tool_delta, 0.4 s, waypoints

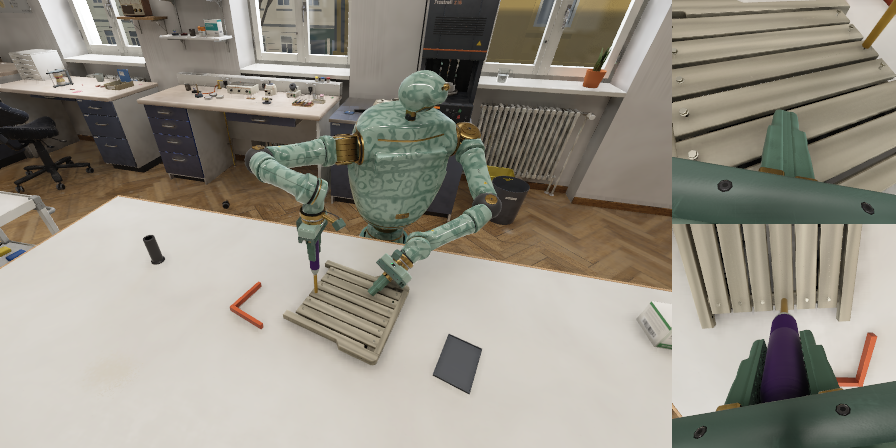R -61 622 720, 0 100 -1, -31 0 -95, 30. L 120 781 714, -71 55 -43, -52 0 85, 0. Base. Camera 823, 0 58 81, 100 0 0

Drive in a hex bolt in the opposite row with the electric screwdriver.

R500501504501501500490 L495500504500498500501 B500500500
